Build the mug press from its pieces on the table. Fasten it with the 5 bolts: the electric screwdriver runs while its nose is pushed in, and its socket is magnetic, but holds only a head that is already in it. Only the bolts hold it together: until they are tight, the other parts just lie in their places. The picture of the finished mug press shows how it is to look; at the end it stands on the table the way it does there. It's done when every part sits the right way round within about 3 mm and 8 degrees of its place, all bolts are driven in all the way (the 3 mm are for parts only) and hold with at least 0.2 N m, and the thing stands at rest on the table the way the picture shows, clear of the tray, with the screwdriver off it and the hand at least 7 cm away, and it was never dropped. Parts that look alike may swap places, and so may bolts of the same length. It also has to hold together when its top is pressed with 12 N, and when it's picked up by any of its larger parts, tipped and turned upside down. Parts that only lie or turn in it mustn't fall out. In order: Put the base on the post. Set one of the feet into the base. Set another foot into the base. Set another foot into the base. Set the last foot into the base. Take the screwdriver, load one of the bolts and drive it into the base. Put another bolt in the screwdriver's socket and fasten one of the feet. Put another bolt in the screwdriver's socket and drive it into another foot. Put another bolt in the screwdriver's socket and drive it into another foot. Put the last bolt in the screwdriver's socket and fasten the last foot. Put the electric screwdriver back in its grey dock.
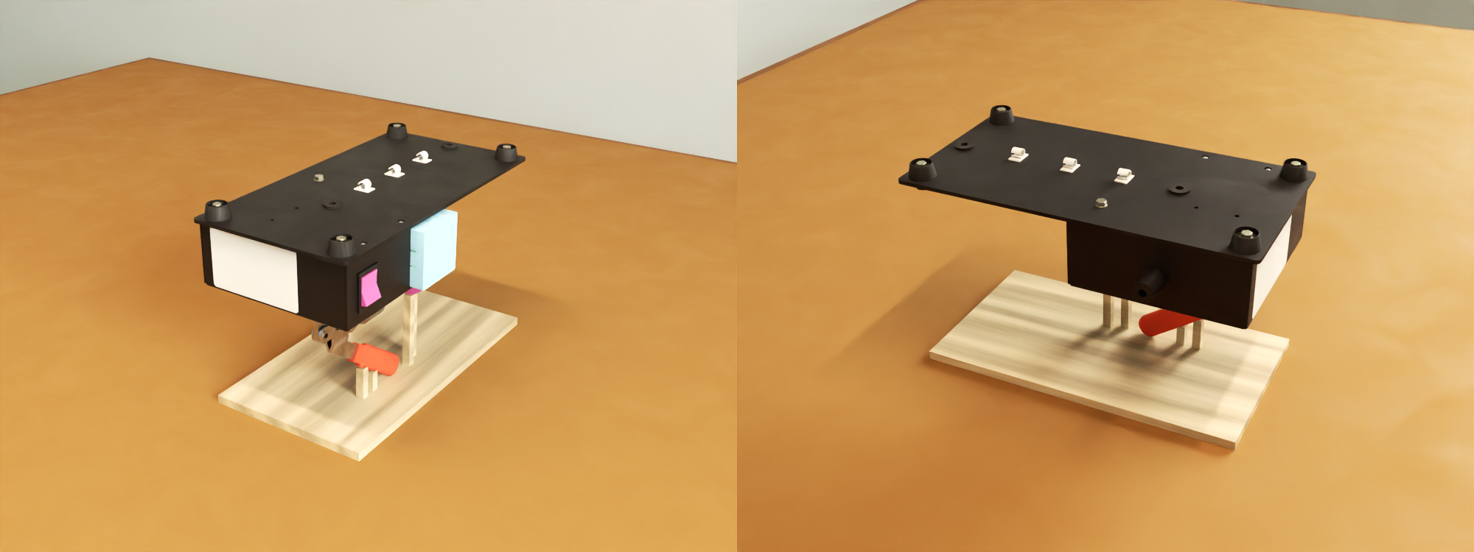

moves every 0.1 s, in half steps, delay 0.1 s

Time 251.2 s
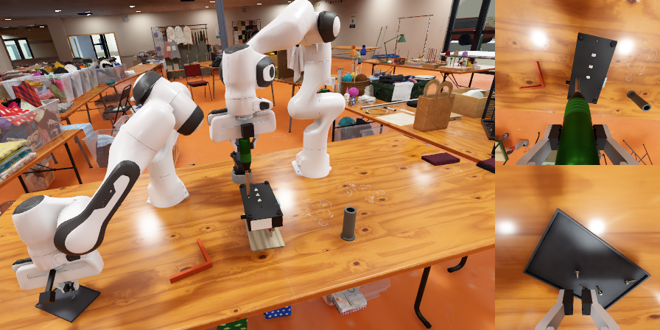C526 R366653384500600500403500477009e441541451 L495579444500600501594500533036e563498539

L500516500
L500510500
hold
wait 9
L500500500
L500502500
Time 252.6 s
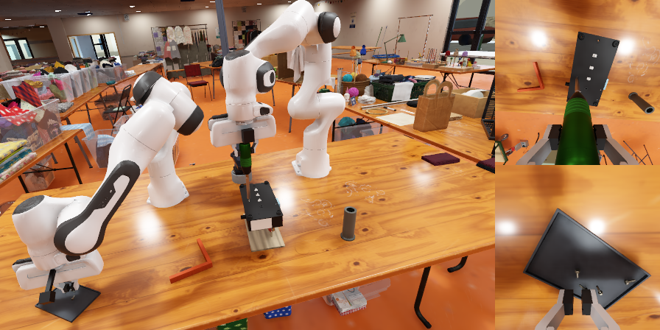C526 R366653384500600500403500477009e441541451 L495582444500600501594500533036e563498538

L500506500
L500508500
L500508500
L502506498
L500498500
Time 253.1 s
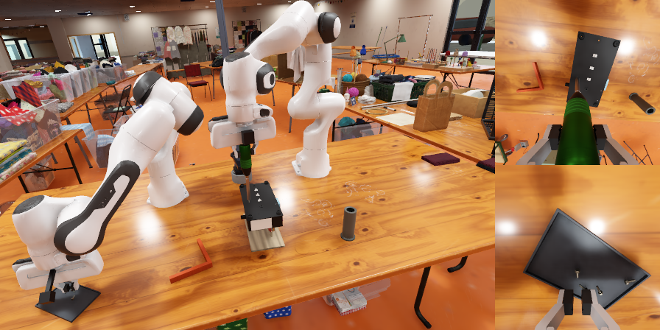C526 R366653384500600500403500477009e441541451 L495584444500600501594500533036e563498537

hold
hold
hold
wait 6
L502500498
L502502498
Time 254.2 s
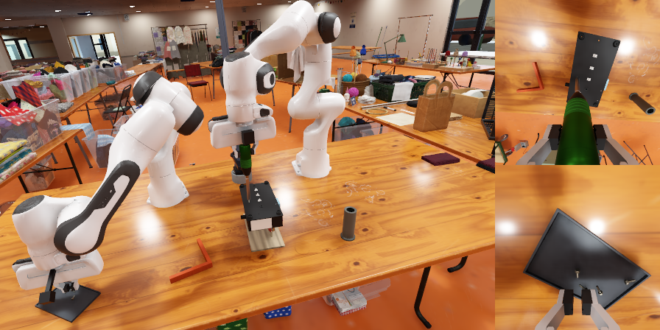C526 R366653384500600500403500477009e441541451 L495583444500600501594500533036e563498537

L500504500
L498504500
L500504500
L500504500
hold
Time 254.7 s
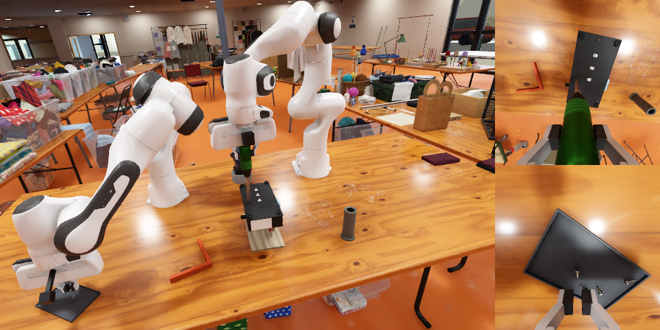C526 R366653384500600500403500477009e441541451 L495585443500600501594500533036e563498537

L500500500
L500500500
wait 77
L500502500
L500506500
L500508500
L500508500
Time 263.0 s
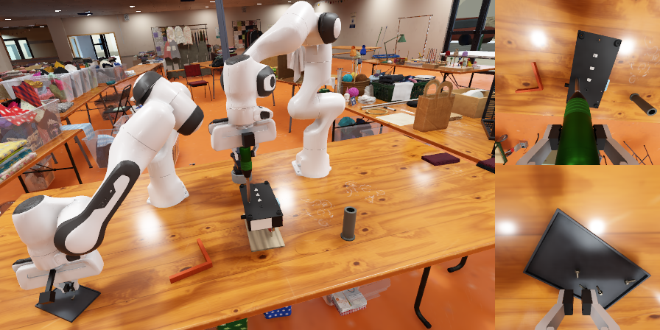C526 R366653384500600500403500477009e441541451 L495585443500600501594500533036e563499536

L500508500
L500508500
L500508500
L500510500
hold
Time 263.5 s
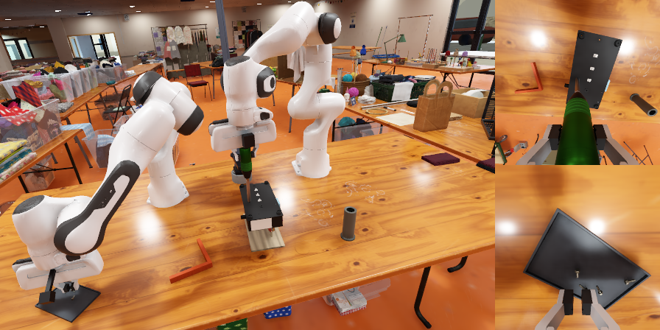C526 R366653384500600500403500477009e441541451 L495586443500600501594500533036e563499536

hold
hold
hold
hold
hold
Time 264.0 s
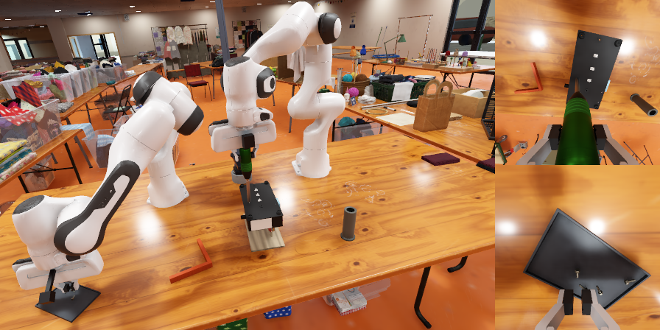C526 R366653384500600500403500477009e441541451 L495586443500600501594500533036e563499536

hold
hold
L500508500
R498500502500494500500
R496500503500486500500 L500508500
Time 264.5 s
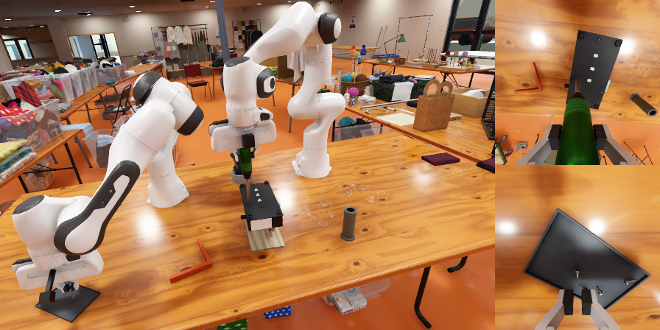C526 R366653384500600500403500477009e441541451 L495586443500600501594500533036e563499536

R495498505500476500500 L500510500
R493498509500464500500
R490498512500452500500
R486498512500446500500
R486498512500444500500
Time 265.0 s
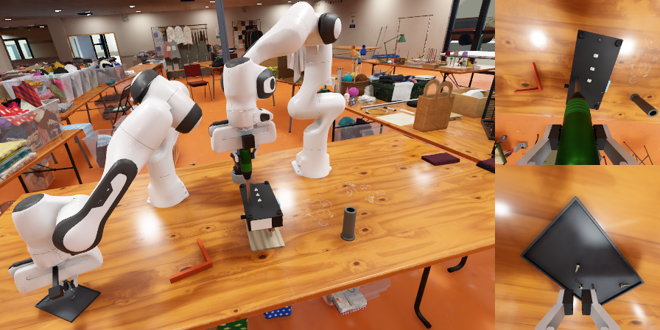C526 R364653386500600500413500451009e440539451 L495587443500600501594500533036e563499535

R488498512500444500500 L500510500
R491500509500448500500e482484499
R493502505500456500500
R496504503500468500500
R498502502500480500500
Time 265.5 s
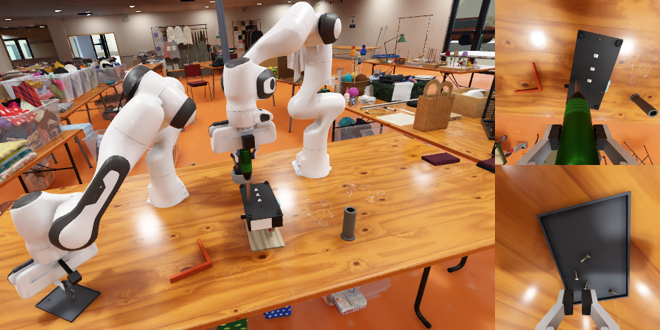C526 R361653389500600500447500415009e436536450 L495587443500600501594500533036e563499535

hold
R500500500500498500500 L500510500
hold
hold
hold
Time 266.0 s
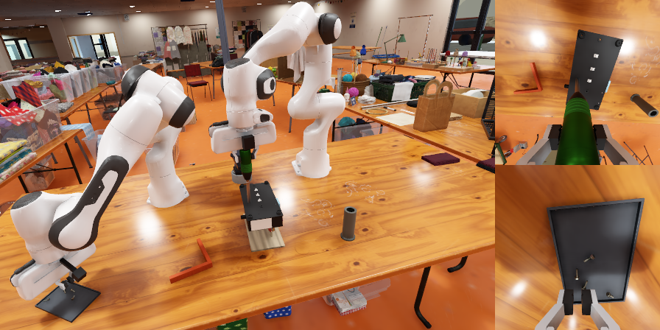C526 R361653389500600500456500410009e435535450 L495587443500600501594500533036e563499535

hold
L500510500
hold
hold
hold
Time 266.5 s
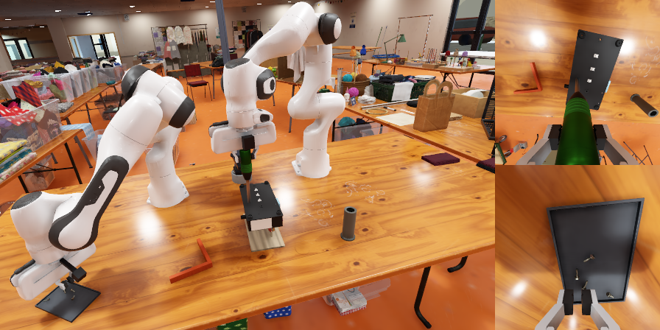C526 R361653389500600500456500410009e435535450 L495587443500600501594500533036e563499535

hold
hold
hold
hold
hold
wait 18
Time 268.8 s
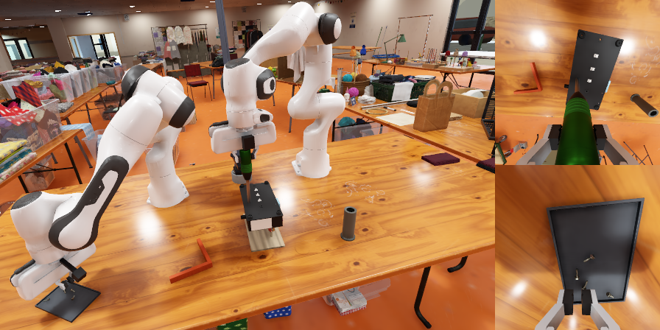C526 R361653389500600500456500410009e435535450 L495587443500600501594500533036e563499535

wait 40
R500498500500498500500
R500492500498494502500
R500484500495484505500
R500470498489472508500
R500456498485462510500
R501442496482452513500
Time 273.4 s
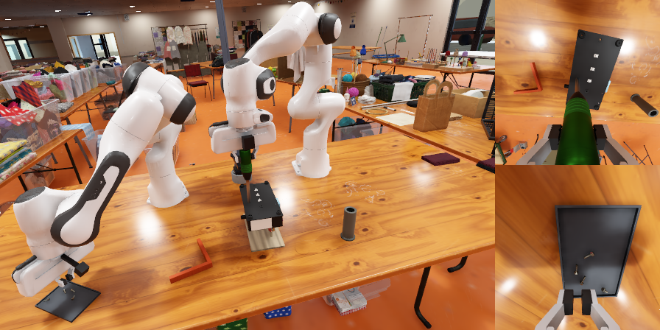C526 R361649389498600495467495406009e436532453 L495587443500600501594499533036e563499535

R501432496480446515500e485438549
R501424496480444517500
R501420496482444517500
R503420495482444517500
R503422495482444517500e447436567
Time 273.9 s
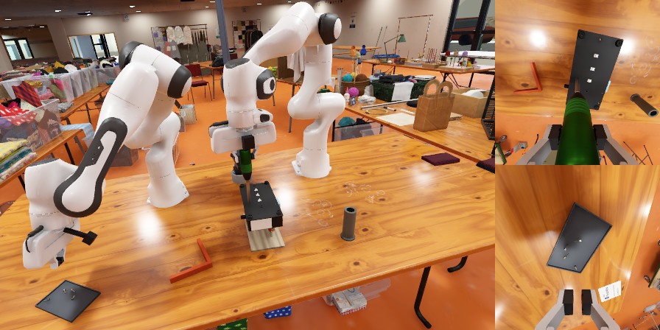C526 R361631388492596474518476405009e431516467 L495587443500600501594499533036e563499535

R505426495484444517500
R505430495487444518500
R505436495489444518500
R504450497490444518500
R504466497494442517500
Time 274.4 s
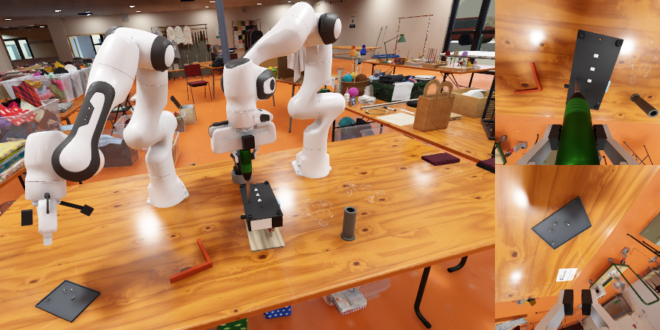C526 R362611387495590457568471432009e414501485 L495587443500600501594500533036e563499535

R506482499496442517500
R506496497498442516500
R504514499502444516500
R502530500506446515500
R502538500506448515500
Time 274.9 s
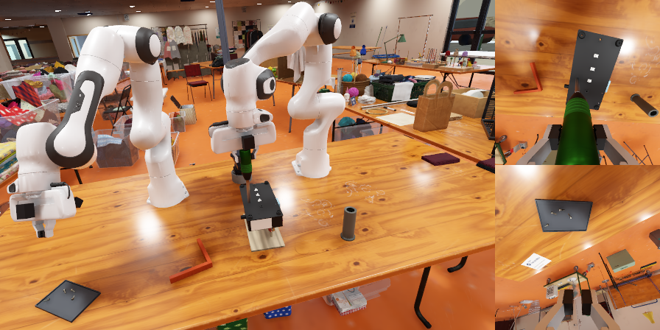C526 R363608387506589455596484479009e402498491 L495587443500600501594499533036e563499535

R502550498506448515500e388516494
R504564497511446517500
R504576499513444518500
R502580500515444518500 L500510500
R502584502517444518500
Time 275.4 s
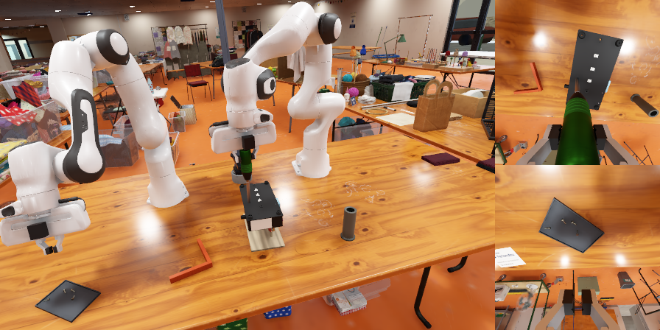C526 R364622386511594469596499529009e377503487 L495587443500600501594500533036e563499535

R500584502517444518500
R500580502517444516500
R501574504518446515500
R501562504517450516500
R498552502514458514500
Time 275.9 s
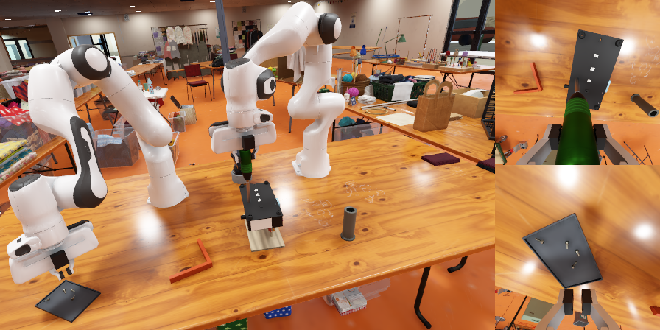C526 R364644387507599490567503574009e366513473 L495587443500600501594500533036e563499535

R498536500512470510500
R500522502507482507500
R500508500503492504500
hold
R498500500500500500500
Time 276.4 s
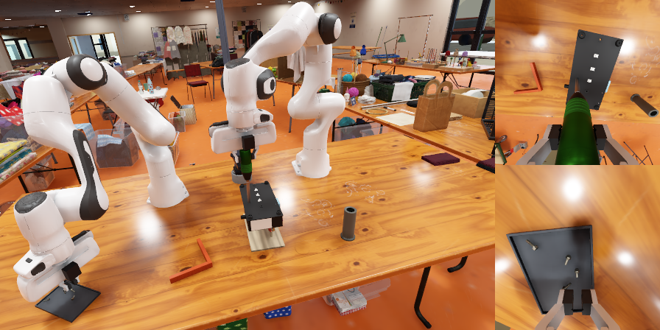C526 R364653387500600500545500589009e366518466 L495587443500600501594500533036e563499535

hold
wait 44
R502500498500506500500
R503500495500516500500
R505500491500528500500
R506498487500540500500
